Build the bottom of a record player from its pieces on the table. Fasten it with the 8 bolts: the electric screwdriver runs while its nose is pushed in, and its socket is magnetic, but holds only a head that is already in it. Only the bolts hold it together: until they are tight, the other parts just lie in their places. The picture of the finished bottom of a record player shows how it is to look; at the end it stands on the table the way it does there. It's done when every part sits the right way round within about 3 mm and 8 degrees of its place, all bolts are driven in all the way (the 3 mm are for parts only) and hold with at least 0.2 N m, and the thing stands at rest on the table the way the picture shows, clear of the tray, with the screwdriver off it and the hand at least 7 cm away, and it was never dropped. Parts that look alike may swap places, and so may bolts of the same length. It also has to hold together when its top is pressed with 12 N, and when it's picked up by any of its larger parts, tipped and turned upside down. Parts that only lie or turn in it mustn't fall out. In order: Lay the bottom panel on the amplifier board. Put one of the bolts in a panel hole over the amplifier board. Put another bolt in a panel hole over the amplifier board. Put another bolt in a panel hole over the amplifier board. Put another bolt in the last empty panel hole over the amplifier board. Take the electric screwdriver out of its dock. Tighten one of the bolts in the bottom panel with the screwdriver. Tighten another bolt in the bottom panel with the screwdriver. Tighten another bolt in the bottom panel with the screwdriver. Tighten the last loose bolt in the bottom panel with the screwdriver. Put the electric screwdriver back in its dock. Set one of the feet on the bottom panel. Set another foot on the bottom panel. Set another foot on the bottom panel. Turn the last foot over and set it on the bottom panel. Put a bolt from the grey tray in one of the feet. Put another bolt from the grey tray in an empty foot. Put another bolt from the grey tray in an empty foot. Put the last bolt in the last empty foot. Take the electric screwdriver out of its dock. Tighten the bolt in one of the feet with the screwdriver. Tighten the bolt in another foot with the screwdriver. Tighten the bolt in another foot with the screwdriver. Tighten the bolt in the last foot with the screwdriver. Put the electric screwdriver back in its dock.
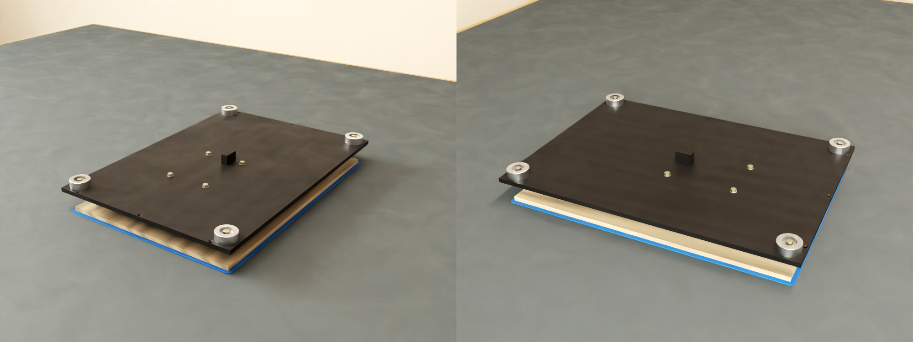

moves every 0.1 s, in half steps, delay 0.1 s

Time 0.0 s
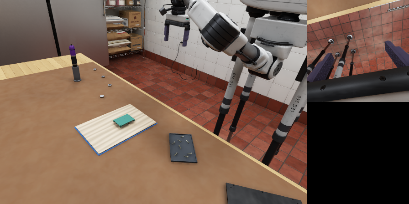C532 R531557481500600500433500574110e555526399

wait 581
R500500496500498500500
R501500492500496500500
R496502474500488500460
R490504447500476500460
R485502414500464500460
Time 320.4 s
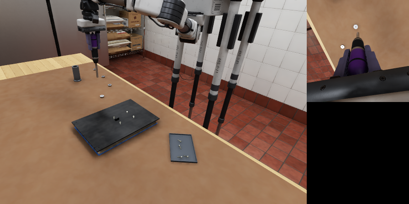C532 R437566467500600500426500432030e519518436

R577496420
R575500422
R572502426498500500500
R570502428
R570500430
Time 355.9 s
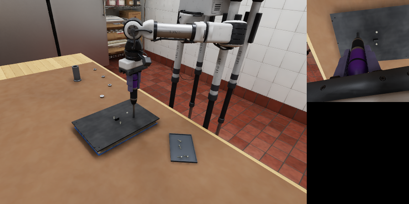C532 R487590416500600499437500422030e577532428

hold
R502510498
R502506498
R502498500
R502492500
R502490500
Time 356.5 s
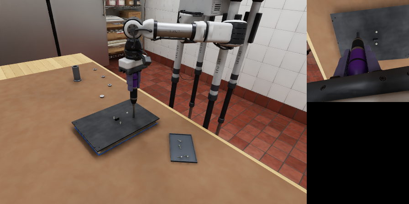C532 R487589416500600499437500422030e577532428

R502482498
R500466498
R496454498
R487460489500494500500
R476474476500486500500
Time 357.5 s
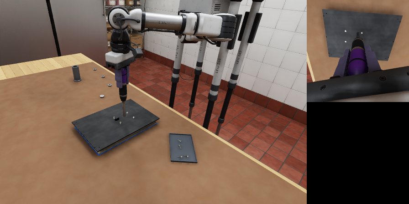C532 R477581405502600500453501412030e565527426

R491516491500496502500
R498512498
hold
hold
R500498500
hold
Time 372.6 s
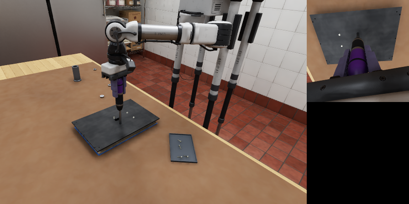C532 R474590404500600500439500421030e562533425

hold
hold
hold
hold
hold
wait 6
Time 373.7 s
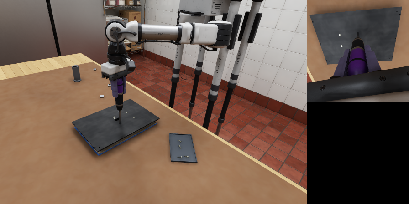C532 R474590404500600500439500421030e562533425

hold
hold
hold
hold
hold
hold
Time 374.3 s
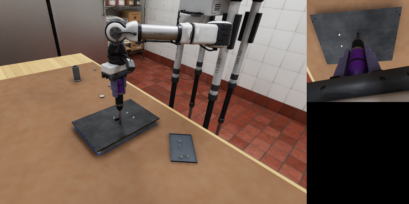C532 R474590404500600500439500421030e562533425

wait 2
R500510500
R500508500
R500500500
R502494498
R502490498
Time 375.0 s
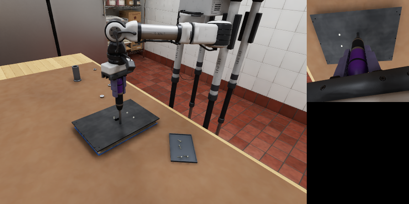C532 R474589404500600499439500421030e562533425

R502482498
R502464500498502498500
R502450504498504498500
R491460511500512500500
R482478519500522500500
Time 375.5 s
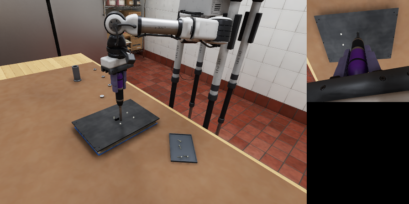C532 R475583404501600499438500421030e562529425

R474492528500534500500
R471496532500538500500
R474502526500534500500
R480510518500524500500
R489516509502512500500
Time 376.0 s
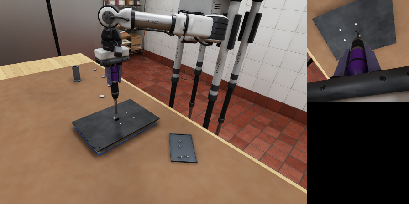C532 R469580410501600499419500441030e557529425

R496516504
R498508502500502500500
hold
R500498500
hold
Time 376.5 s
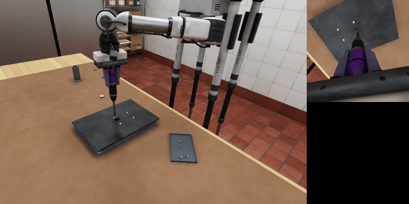C532 R467583411501600499416500446030e556531425

hold
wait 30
R500500502500504500500
R498502504500512500500
R496506506500526500500
R493508507500538500500
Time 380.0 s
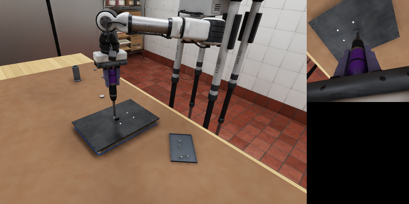C532 R467584412501600499413500451030e556531425

R496512506500532500500
R498512504500518500500
R500510502
R500504502
R502502500500500500500
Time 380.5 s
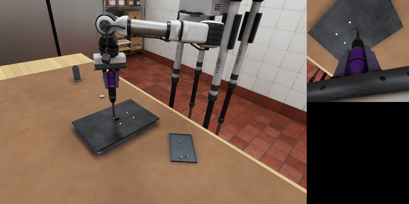C532 R466587413500600499405500468030e555533424

hold
R500498500
hold
hold
R500500500
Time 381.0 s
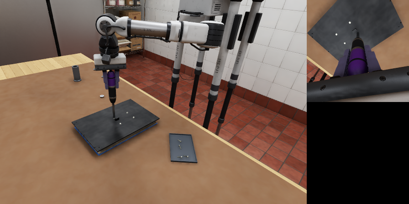C532 R466587413500600499405500468030e555533424

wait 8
R500500500
R500504500
R500506500
R500510500
R500512500
R502514500
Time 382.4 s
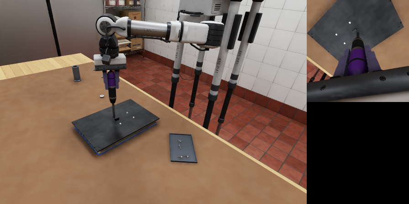C532 R466588413500600499405500468030e555534424

R502514500
hold
R500512500
hold
hold
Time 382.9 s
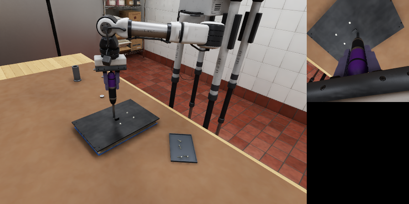C532 R466588413500600499405499468030e556534424

R500514500
hold
hold
hold
hold
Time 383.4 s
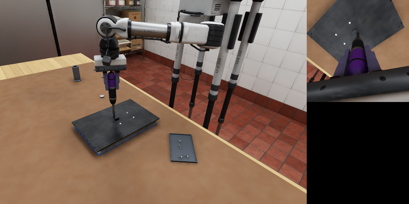C532 R466588413500600499405500468030e555534424

R502514498
hold
R500512498
hold
hold
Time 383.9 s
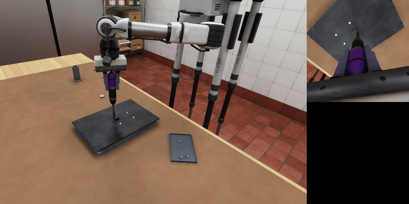C532 R466589412500600499405499468030e556534424

R500512500
hold
R500512500
hold
R500512500
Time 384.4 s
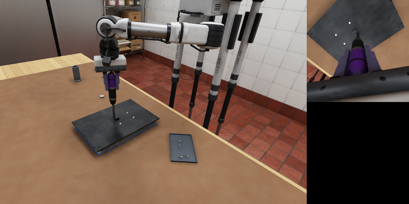C532 R466589413500600499405500468030e555534424

hold
hold
R500514500
hold
hold
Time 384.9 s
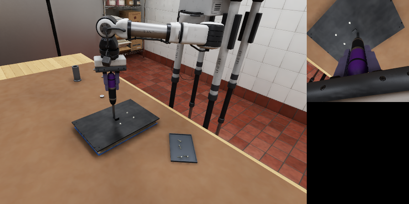C532 R466589413500600499405500468030e555534424

hold
hold
hold
hold
hold
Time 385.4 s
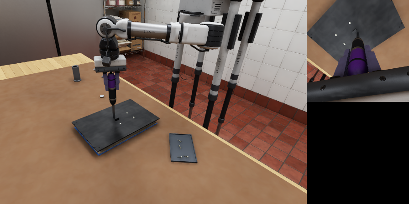C532 R466589413500600499405500468030e555534424

hold
R502512498
hold
hold
hold
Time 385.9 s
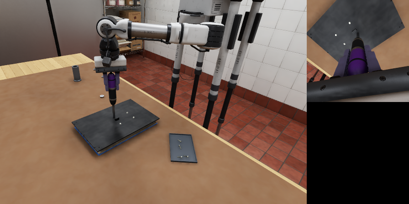C532 R466589412500600499405499468030e556535424

R500512500
hold
hold
hold
R500512498
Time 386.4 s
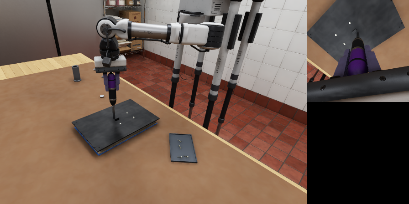C532 R466589413500600499405500468030e556535424

R500512500
hold
hold
hold
hold
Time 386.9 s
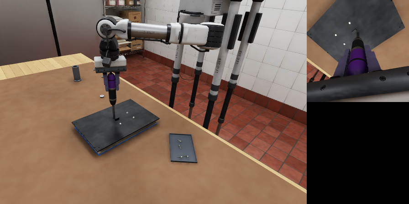C532 R466590413500600499405500468030e555535424

R500512500
hold
hold
R502514500
hold
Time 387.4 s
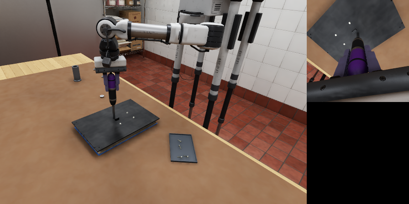C532 R466590413500600499405500468030e555535424

R502514498
hold
R500514498
hold
hold
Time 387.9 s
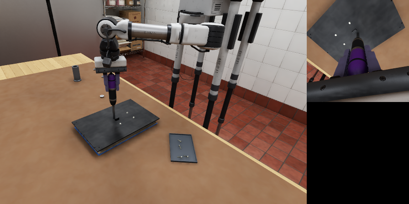C532 R466590412500600499405499468030e556535424

hold
hold
hold
hold
hold
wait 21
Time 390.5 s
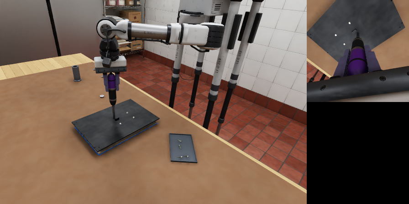C532 R466590412500600499405500468030e555535424

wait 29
R500512498
R500508498
R500504500
R500498500
R500494500
R500490500
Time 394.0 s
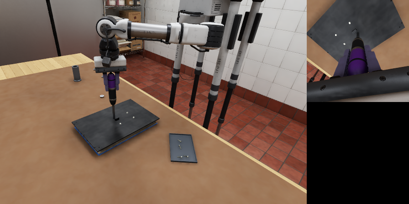C532 R466589412500600499405500468030e555534424

R500478500
R500452502
R495430508
R484426521
R471432538
